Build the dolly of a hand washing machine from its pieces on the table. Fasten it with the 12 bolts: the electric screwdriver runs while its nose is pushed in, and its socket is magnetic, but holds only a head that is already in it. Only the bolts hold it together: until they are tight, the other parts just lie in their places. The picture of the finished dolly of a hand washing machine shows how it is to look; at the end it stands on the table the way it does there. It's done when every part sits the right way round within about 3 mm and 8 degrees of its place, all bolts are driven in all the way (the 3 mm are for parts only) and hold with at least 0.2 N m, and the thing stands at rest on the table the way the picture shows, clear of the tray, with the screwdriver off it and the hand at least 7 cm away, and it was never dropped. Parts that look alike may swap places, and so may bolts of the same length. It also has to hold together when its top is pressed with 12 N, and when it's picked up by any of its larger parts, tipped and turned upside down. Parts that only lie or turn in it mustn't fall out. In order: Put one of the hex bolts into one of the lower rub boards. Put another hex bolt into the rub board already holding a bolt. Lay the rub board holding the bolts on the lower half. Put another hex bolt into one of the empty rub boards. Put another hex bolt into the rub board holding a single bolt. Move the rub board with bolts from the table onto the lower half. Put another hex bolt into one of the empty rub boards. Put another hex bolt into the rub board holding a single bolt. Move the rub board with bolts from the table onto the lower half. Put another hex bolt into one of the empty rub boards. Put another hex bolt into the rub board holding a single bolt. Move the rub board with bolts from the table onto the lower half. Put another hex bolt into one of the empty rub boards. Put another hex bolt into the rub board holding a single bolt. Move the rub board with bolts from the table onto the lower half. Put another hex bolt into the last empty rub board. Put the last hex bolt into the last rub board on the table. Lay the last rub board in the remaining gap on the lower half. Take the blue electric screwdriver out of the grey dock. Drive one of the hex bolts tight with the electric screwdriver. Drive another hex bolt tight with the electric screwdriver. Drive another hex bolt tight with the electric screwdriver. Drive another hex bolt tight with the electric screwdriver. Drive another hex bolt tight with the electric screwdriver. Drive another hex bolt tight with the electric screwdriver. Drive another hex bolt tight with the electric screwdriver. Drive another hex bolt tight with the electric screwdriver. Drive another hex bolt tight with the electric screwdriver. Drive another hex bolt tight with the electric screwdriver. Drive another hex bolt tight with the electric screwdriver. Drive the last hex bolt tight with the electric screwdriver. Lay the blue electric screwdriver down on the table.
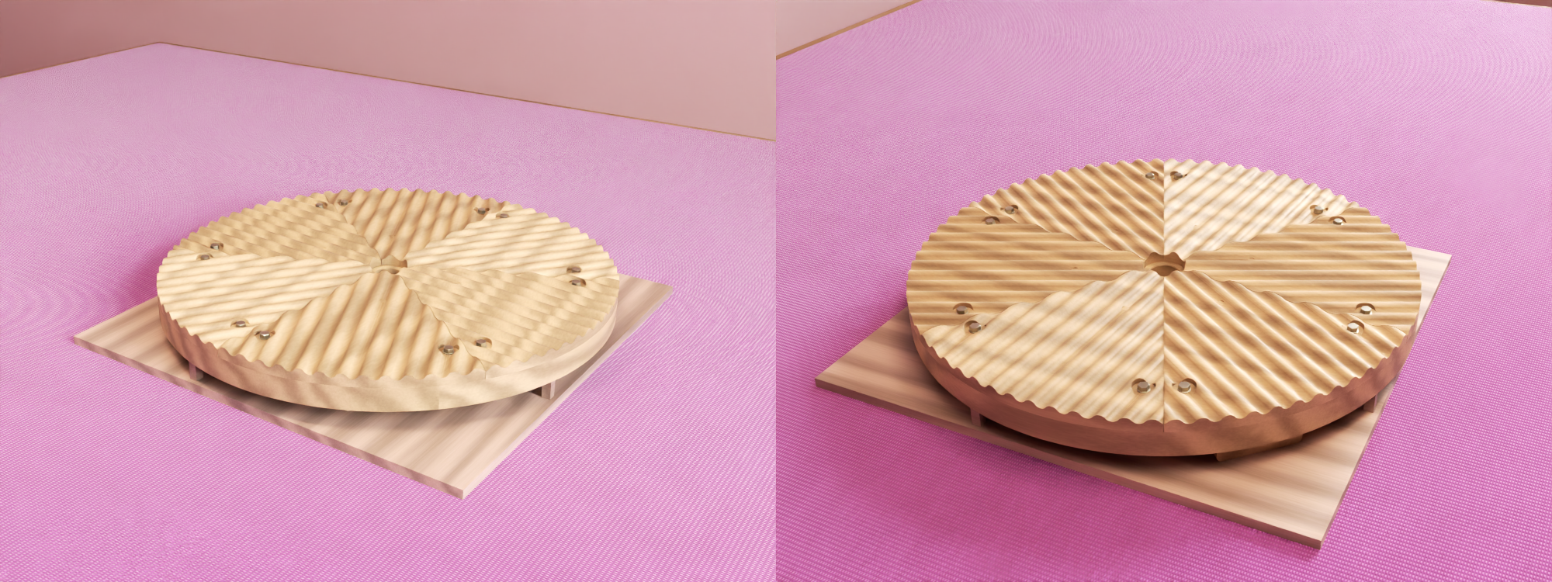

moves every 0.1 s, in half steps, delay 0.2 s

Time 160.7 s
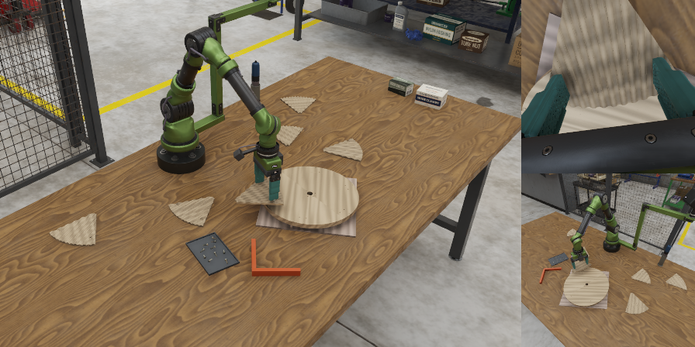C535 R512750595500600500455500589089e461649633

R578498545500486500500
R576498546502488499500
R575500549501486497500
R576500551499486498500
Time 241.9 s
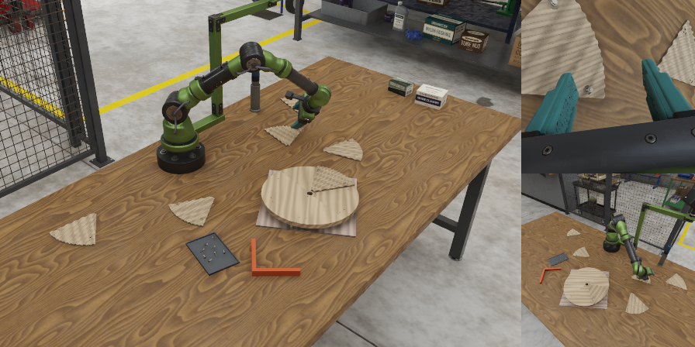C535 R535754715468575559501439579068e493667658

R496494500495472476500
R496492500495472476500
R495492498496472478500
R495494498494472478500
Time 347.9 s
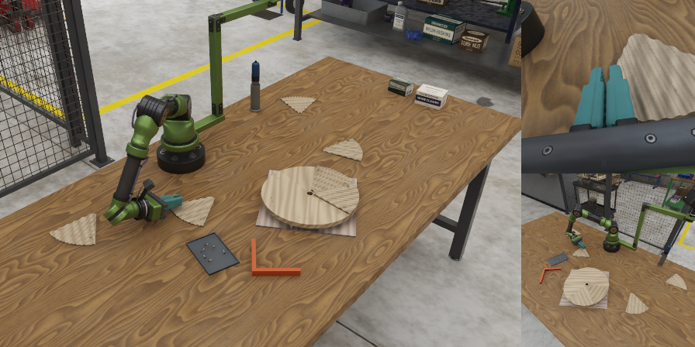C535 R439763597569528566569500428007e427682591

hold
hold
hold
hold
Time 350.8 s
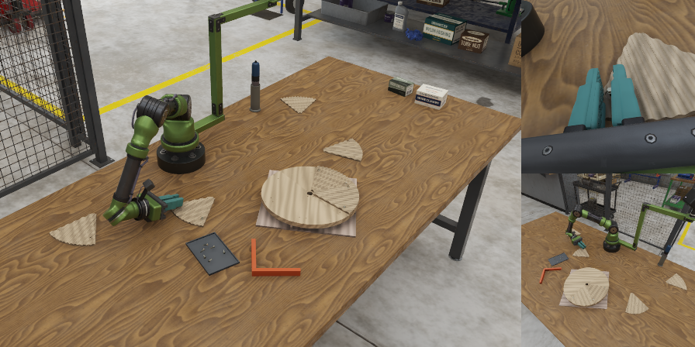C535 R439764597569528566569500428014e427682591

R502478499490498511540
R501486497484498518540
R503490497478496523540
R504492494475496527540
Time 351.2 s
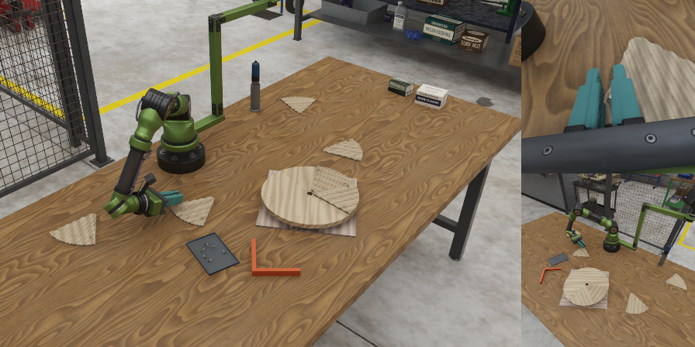C535 R440760596566538564570500428014e432675594

R506492493475496527540
R507492492475496527500
R507492492473496528500
R508492490473496528500
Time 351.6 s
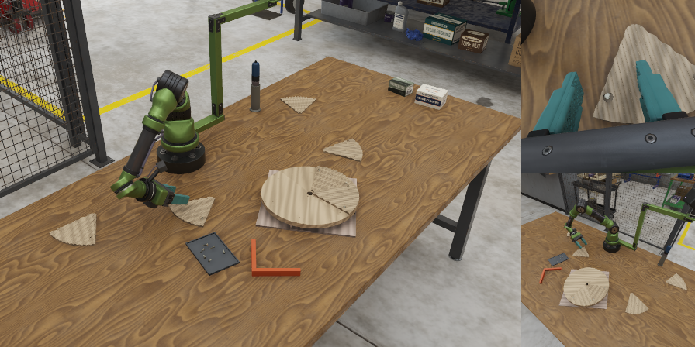C535 R441758595554562557572501430069e443665603

R508492490472496526500
R508492490472496526500
R510492489472496524500
R510494489472496524500
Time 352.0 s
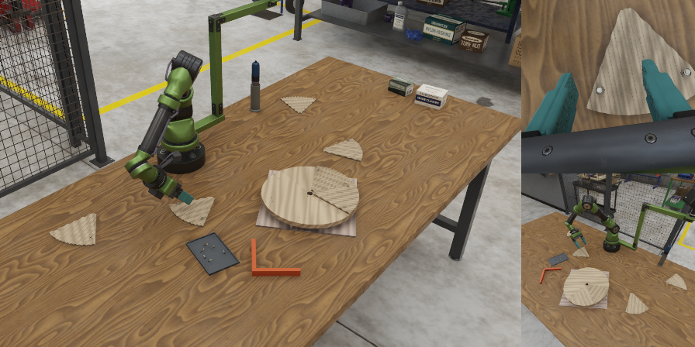C535 R443756593538582543573502432068e451655615

R510496489472496524500
R511496486472496524500e522474562
R513496485472498524500
R514498487472498524500
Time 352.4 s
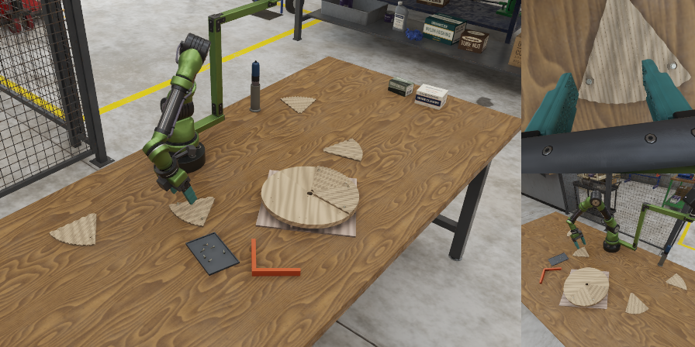C535 R445755590521594525575501434068e456649629

R512498488474498521500
R510498489477496517500
R507498490482498513500
R506500493486498509500
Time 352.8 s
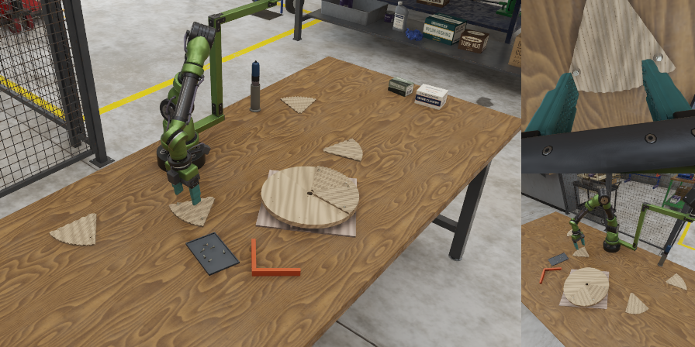C535 R448755588506600507576500435068e458645640

R503500497492498506500
R502500499
hold
hold
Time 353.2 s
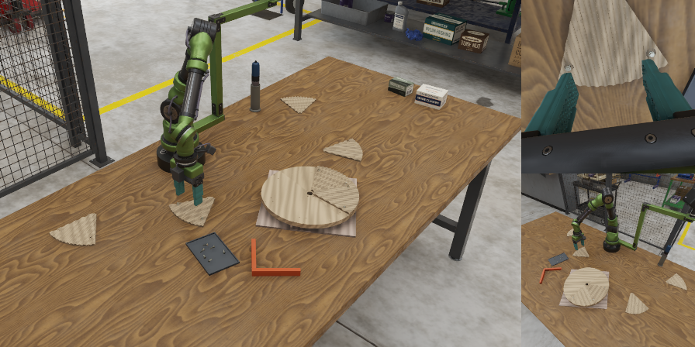C535 R448755587501600500576500435068e459644643

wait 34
R500504500
R497518499
R497532499
R499538498
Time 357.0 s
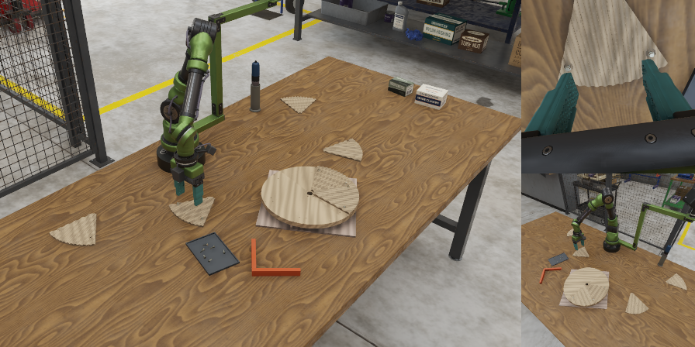C535 R448756587501600500576500435068e460645642

R501534497
R499526498
R499520498
R500518500
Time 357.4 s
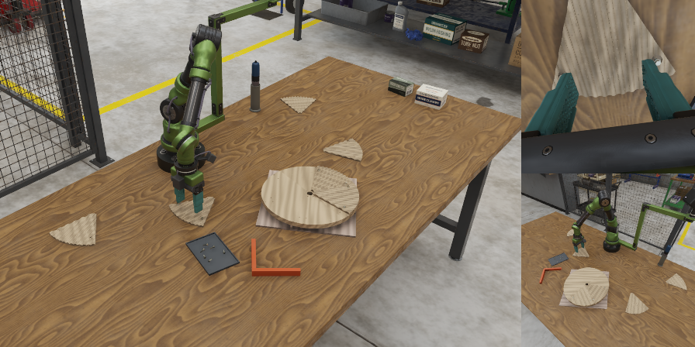C535 R448763586501600500576500435068e463648636

R500516500
hold
R500502500
hold
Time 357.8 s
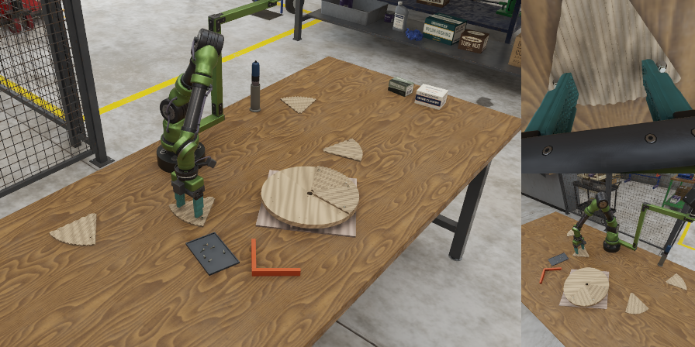C535 R448767586501600500576500435068e464650634

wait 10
R500500500500500500510
hold
hold
hold
hold
hold
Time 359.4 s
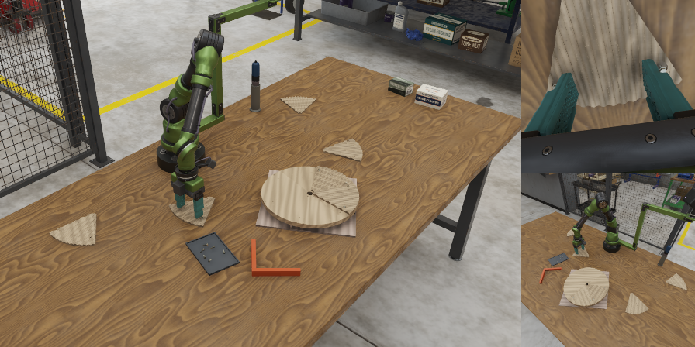C535 R448767586501600500576500435079e464649634

R500500500500500500504
hold
R500500500500500500503
hold
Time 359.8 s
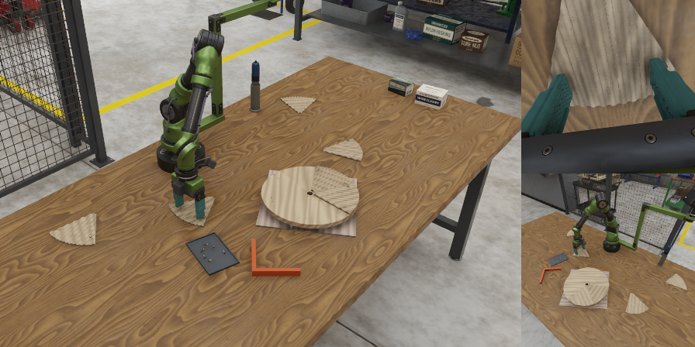C535 R448767586501600500576500435082e464649634

hold
hold
R500500500500500500509
hold
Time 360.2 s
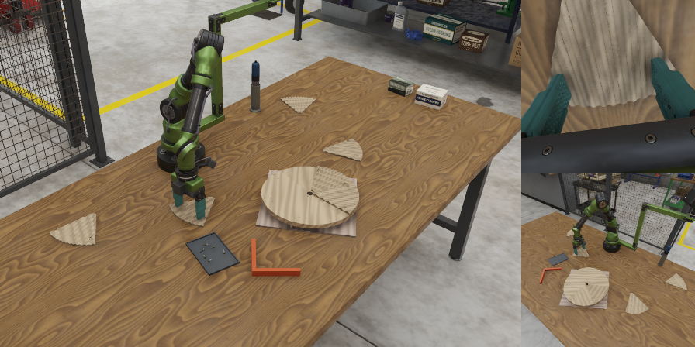C535 R448767586501600500576500435085e464649634

hold
hold
hold
hold
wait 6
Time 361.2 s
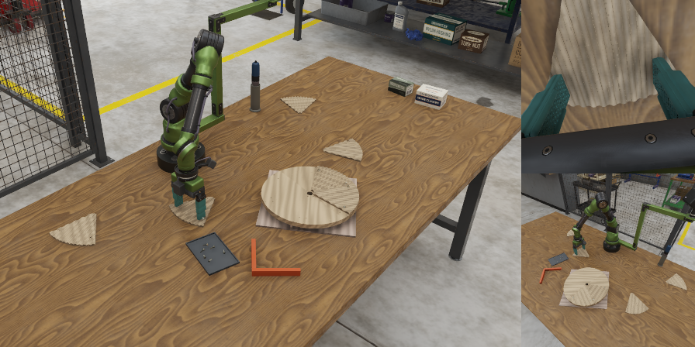C535 R448767586501600500576500435089e464649634

hold
hold
hold
hold
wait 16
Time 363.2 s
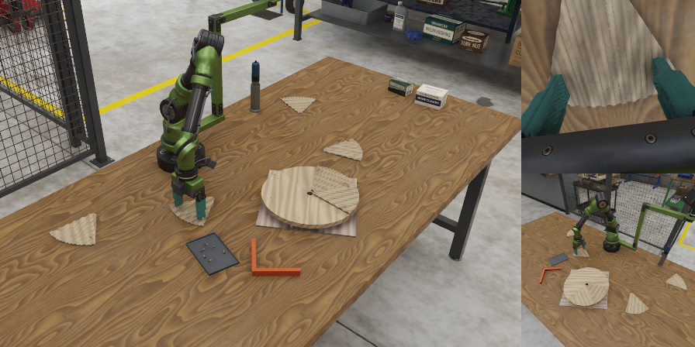C535 R448767586501600500576500435089e464649634

hold
hold
hold
hold
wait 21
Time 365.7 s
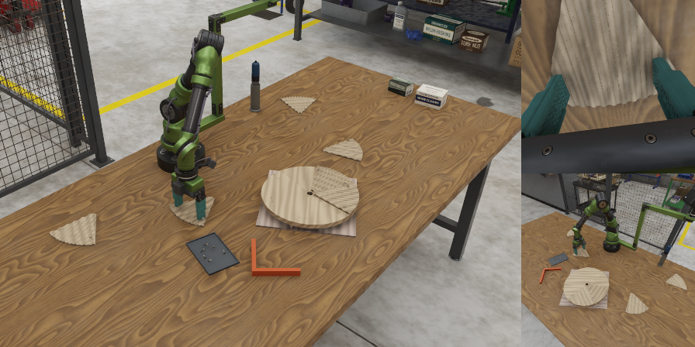C535 R448767586501600500576500435089e464649634

hold
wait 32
R500498500
R500484500
R505468497
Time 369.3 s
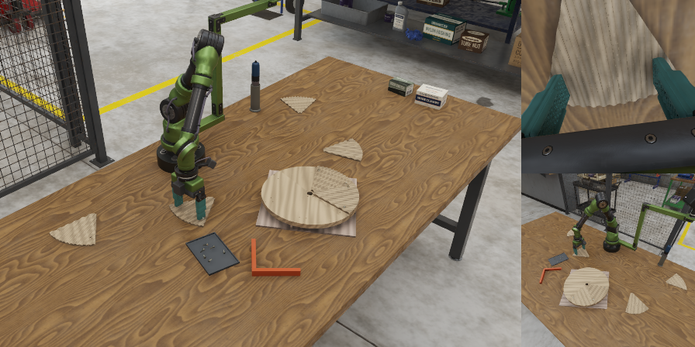C535 R448767586501600500576500435089e464649634

R527458492500492500500
R551458485500482500500
R570468481500478500500
R582478477500478500500
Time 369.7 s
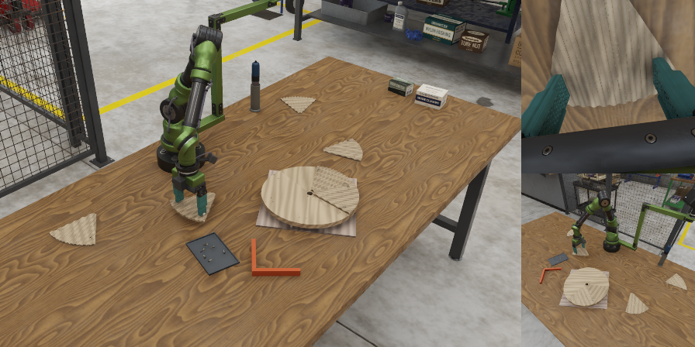C535 R452760585501600500579500439089e463647640

R587482478500476500500
R588482477500476500500e535516504
R588484477500476500500
R589486479500476500500
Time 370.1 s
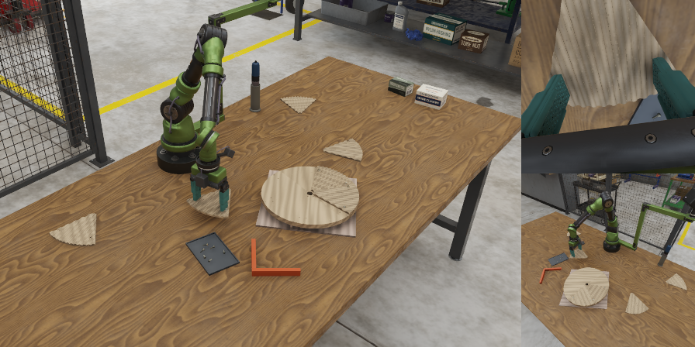C535 R469755580500600500588500453089e469649641

R588490481499476498500
R590492485499476498500
R590492485501476497500
R590492485502476499500
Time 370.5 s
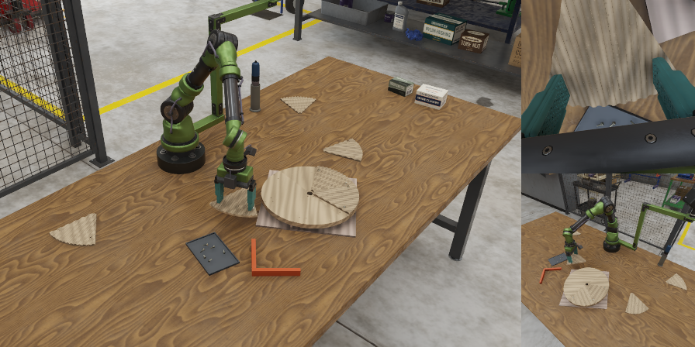C535 R489752576500600500595500470089e475654640

R590492485500476500500
R591492487499476498500
R590494489499476498500
R591498491500476500500
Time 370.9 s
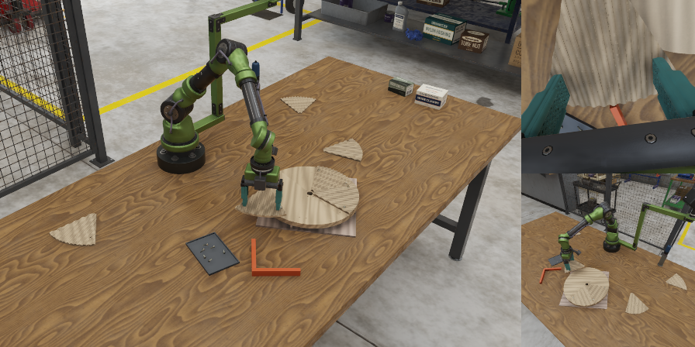C535 R508750573500600501599500488089e482660637

R592500495500476500500
R593502497499476498500
R591502497499476498500
R591504497499476498500
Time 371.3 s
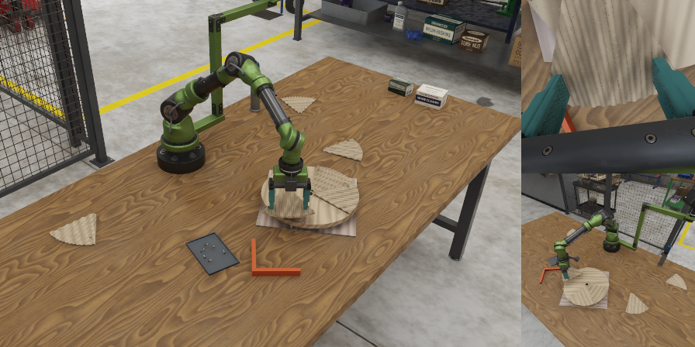C535 R528750571500600501600500506089e489670633

R587504497499478498500
R575504496500482500500
R550512499500486500500
R526520499499490498500
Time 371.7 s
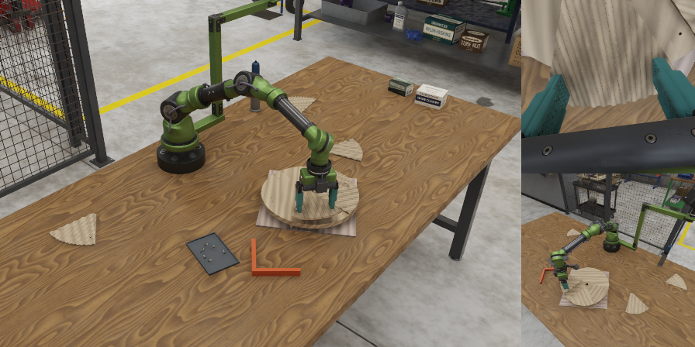C535 R547750571500600501597500523089e495685626

R511514499
R504506498
hold
hold
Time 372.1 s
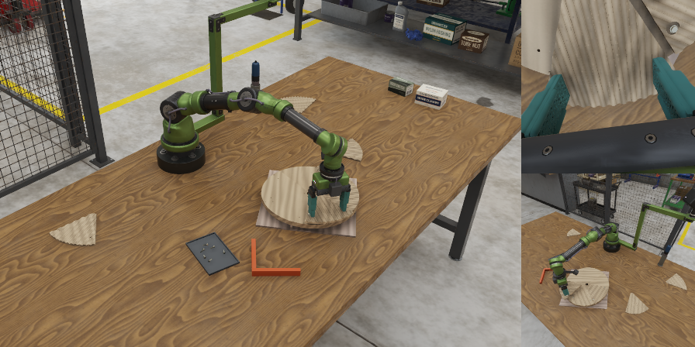C535 R552753570500600501596499529089e496689624

hold
hold
hold
hold
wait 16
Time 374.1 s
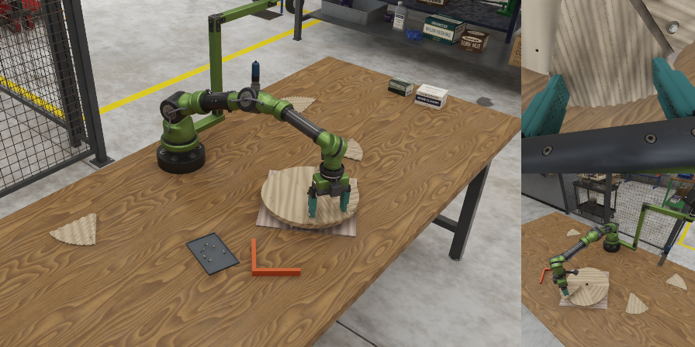C535 R552753570501600501596499528089e496689624

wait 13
R499500503
R496500511
R492502521
R492506521
R494510516503500501500
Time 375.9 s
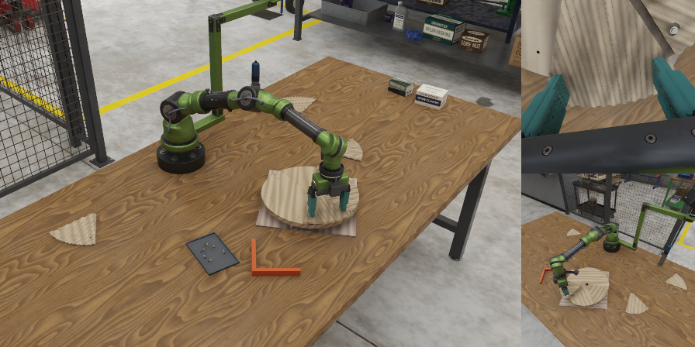C535 R551754572500600501596499528089e496686627

R495514509
R498516505
R499510503
R499506503
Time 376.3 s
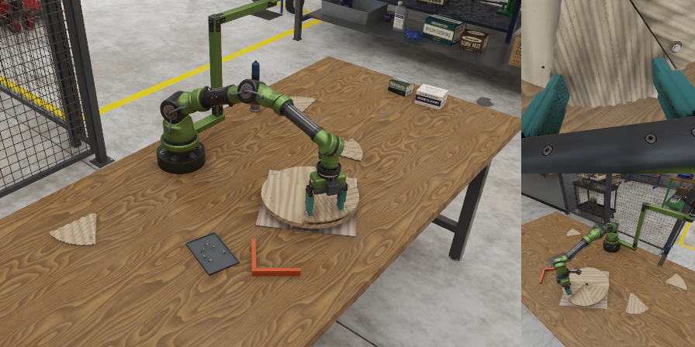C535 R550756575500600502596499528089e496685628

R499502503
R499502503
R500504500
R500504500
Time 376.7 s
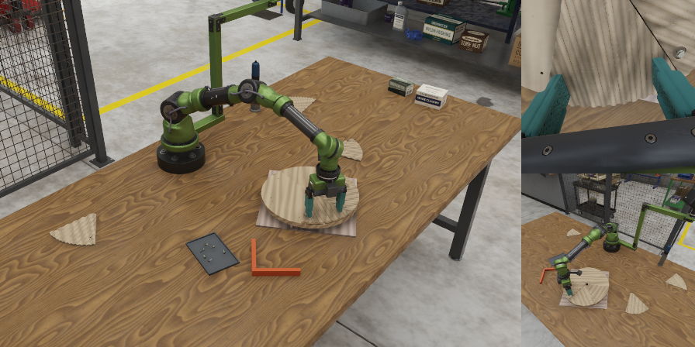C535 R550757575500600502596499528088e496684629

R500504500
R500504500
hold
hold
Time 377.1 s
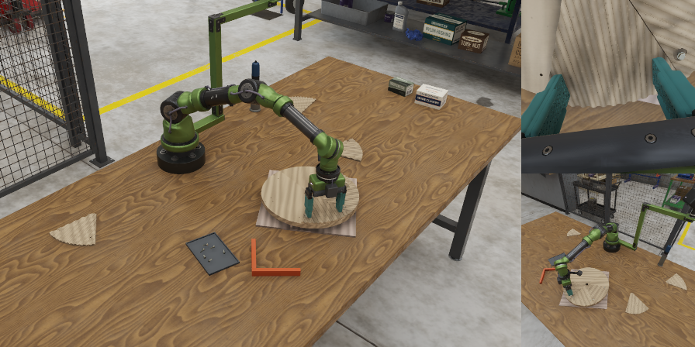C535 R550758576500600502596499528088e496685629

hold
hold
hold
hold
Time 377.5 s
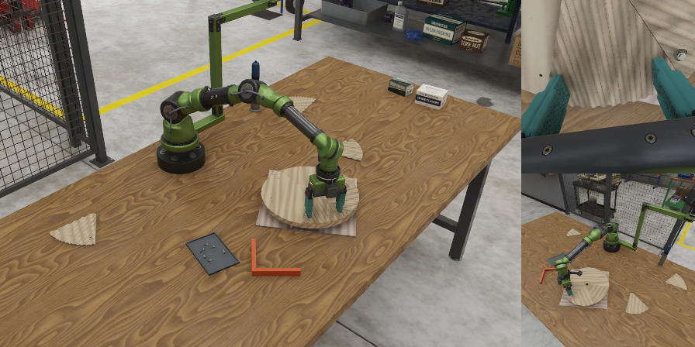C535 R550758576500600502596499528088e497685629

hold
R500502500500500500490
R500500500
R500498500500500500480
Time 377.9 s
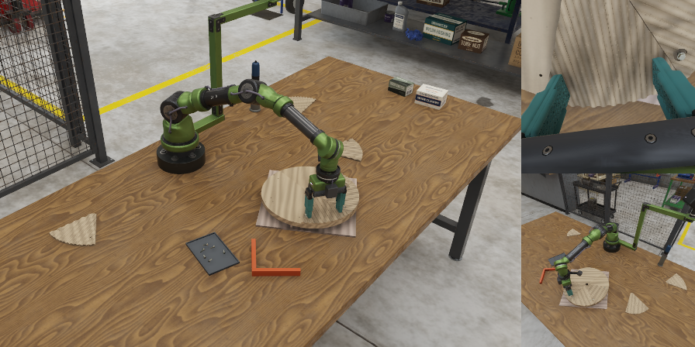C535 R550758576500600502596499528088e497685629

hold
R499498498
hold
hold
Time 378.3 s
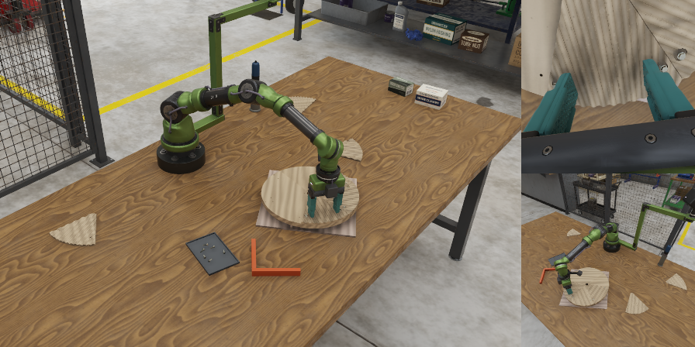C535 R550758575500600502596500528068e496685629

hold
hold
hold
hold
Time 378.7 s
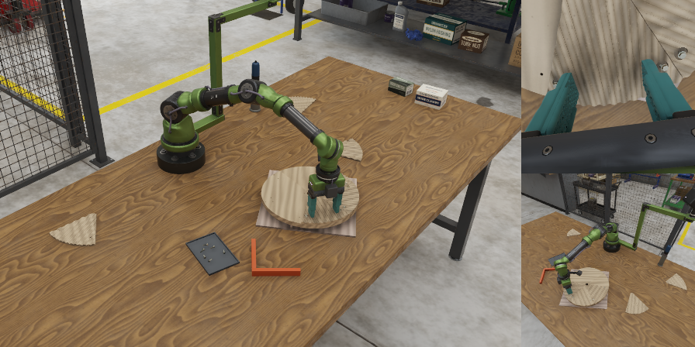C535 R550758575500600502596499528068e496685629

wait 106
R500494500
R500480500500498500500
R494472496499492498460
R482474489497482499460e492480506
R470482483498472501460
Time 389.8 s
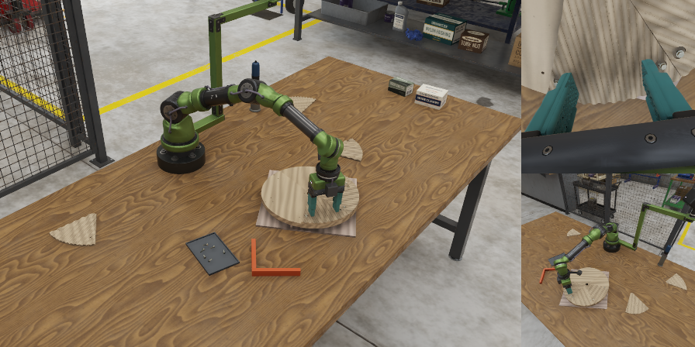C535 R550755575500600502596499529068e496683629

R462490480498466501500
R458494475498464501460
R457498474498464501472
R457498474498464501500
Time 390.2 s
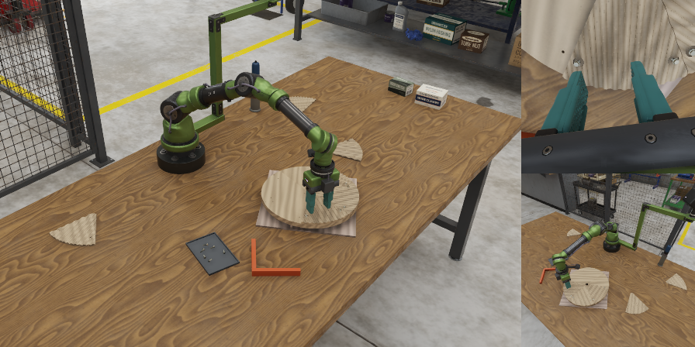C535 R543752571500600500587500549033e492677629

R457498474498464501500
R457500474498464501500
R455500474498464501500
R455498474498466501500
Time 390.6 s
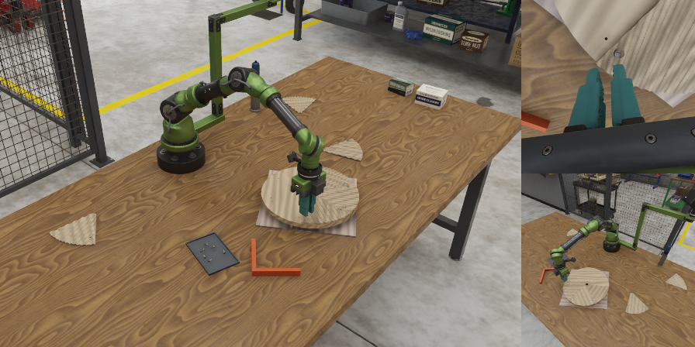C535 R534751566500600499571501571012e488673626

R456500476497466503500
R455500474497464503500
R455502474499464503500
R455502474499464503500
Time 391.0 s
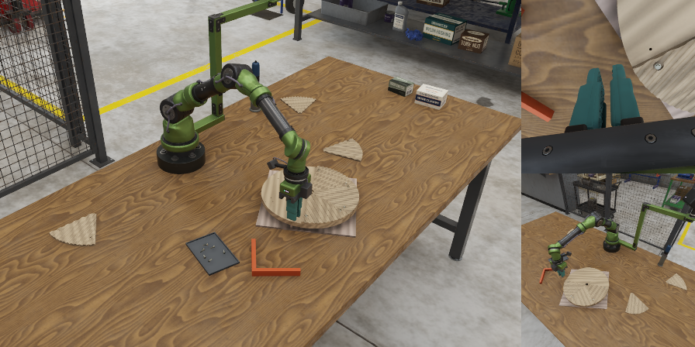C535 R524752560500600497550503587012e483669623

R456504476497464503500
R454506477497464503500
R455504479499464503500
R455504479499464503500
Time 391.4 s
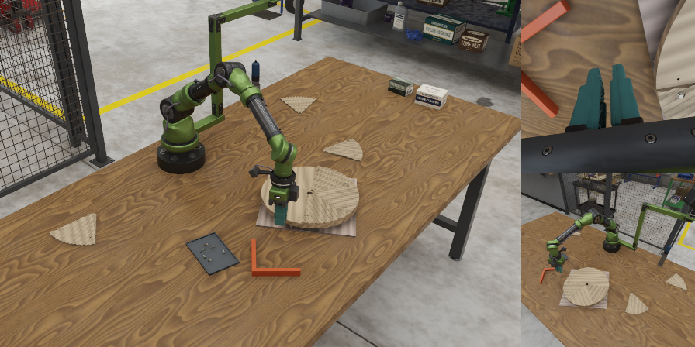C535 R514752555499600495524505597012e477666620

R457506478499464503500
R456506476497464503500
R454506477498464505500
R455506479500466504500
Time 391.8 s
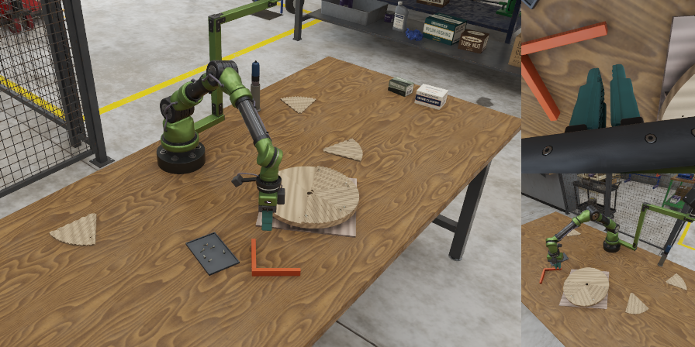C535 R505753550499600494497506600012e472664617

R455506479500466504500
R455506479500464504500
R456508481500464504500
R453508480498464505500
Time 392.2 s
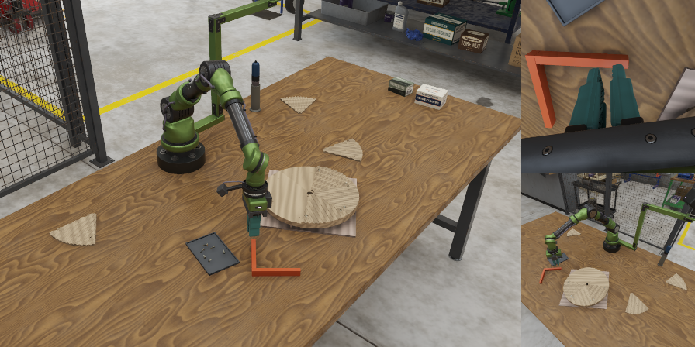C535 R495755546497600492471507595012e467664614

R454508482498464505500
R454510482500464504500e484500490
R454510482501466506500
R454512482501466506500
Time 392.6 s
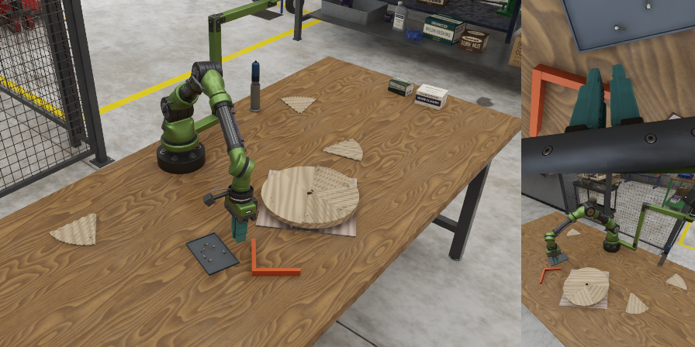C535 R485756542496599491446506584012e462663611

R454510482501466506500
R459510482501466506500
R464510484500470504500
R470508487500476504500
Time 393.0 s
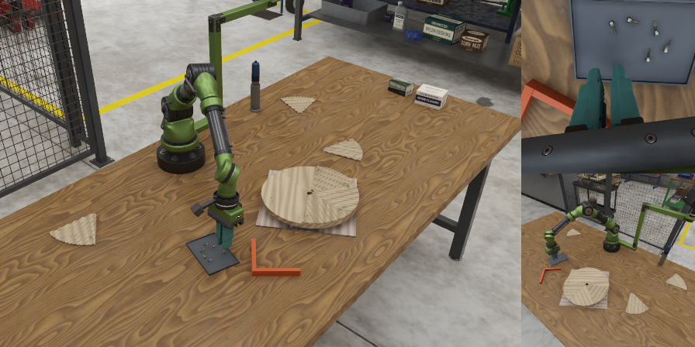C535 R475759538494599490426503567012e458664608

R479504492501484502500
R486502493501490502500
hold
hold
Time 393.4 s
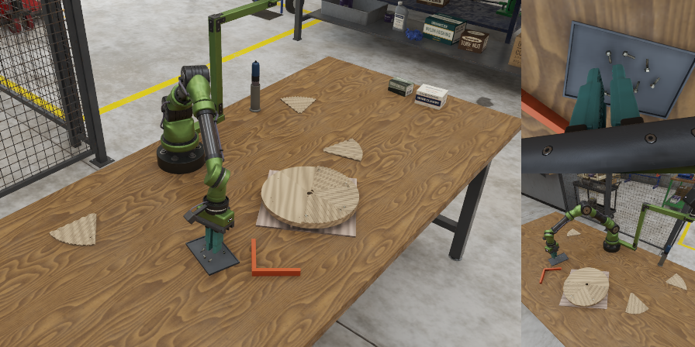C535 R469760535494599489416501555012e455664607

hold
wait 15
R497502499
R491510491
R487518482
